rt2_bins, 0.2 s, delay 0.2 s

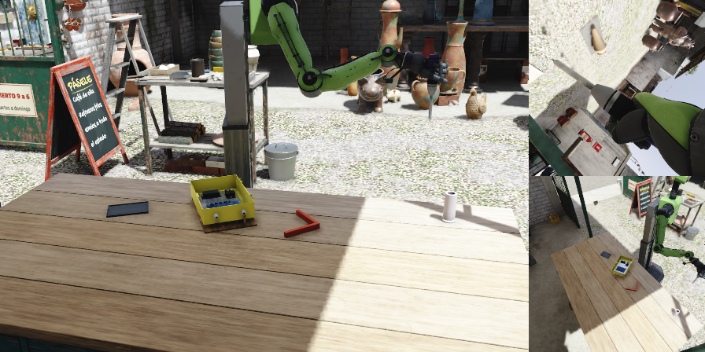R 644 -457 1213, 56 -82 -9, 79 57 -24, 0, tips 36 64 103, 20 36 73, 5 34 72, -9 30 68. Base. Camera 37 -2309 1590, -2 93 -37, 100 0 -3

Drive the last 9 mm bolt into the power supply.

0 114 157 112 129 130 140 255 128 128 128 128 128 128 128 128 128 128 128 128 128 128 128
